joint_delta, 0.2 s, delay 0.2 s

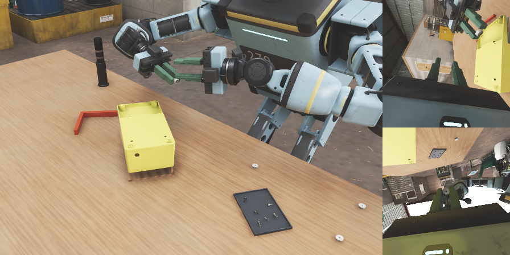R joints 92 52 -57 110 -53 50 -52, 487 -86 229, 0 95 -32, -100 0 -1, 16. L joints 106 44 -74 118 -121 16 -68, 538 -2 296, 42 -90 -9, -1 10 -100, 28. Torso joints 352. Base. Camera 1160 668 656, -61 -61 -51, -71 70 0

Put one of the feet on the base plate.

R433411597401640489368495 L499500500500499500500500 B500500500
